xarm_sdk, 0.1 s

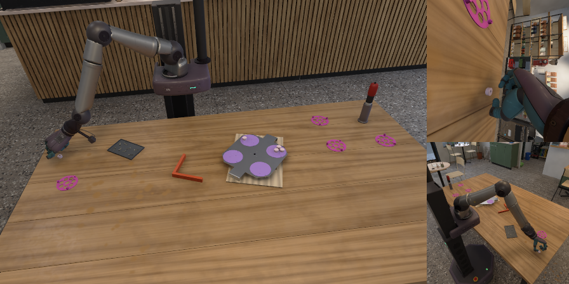R 358 -562 25, -38 -51 -77, 82 -57 -3, 16, tips 17 25 106, 17 69 108, 6 43 74, -10 40 66, -21 39 60. Base. Camera 1453 87 877, -78 5 -62, 10 99 -4
arm.set_servo_cartesian([357.8, -561.8, 24.6, -178.0, 39.2, 56.2])
arm.set_gripper_position(145)
arm.move_thumb(17.0, 24.9, 106.5)
arm.move_index(17.0, 69.2, 108.1)
arm.move_middle(6.1, 43.5, 74.0)
arm.move_ring(-9.7, 40.0, 66.2)
arm.move_little(-21.0, 38.7, 59.7)
base.move(0.0, 0.0, 0.0)

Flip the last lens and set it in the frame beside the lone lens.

arm.set_servo_cartesian([358.2, -562.7, 13.8, -180.0, 46.0, 55.9])
arm.set_gripper_position(143)
arm.move_thumb(17.6, 24.7, 106.3)
arm.move_middle(6.1, 43.5, 74.1)
arm.move_ring(-9.7, 40.1, 66.3)
arm.move_little(-20.8, 38.6, 59.7)
base.move(0.1, 0.1, 0.0)
